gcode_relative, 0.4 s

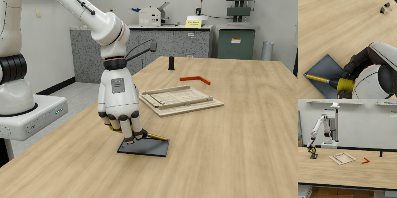R 614 -108 822, -3 39 -92, 35 -86 -38, 25, tips 21 43 176, 33 90 178, 9 89 178, -14 61 79, -32 60 72. Base. Camera 858 -742 1167, -28 90 -34, 96 29 -1

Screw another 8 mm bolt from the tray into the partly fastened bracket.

G91 G1 X-1.3 Y3.5 Z0.1 A0.0 B0.0 C-1.9 S10.1
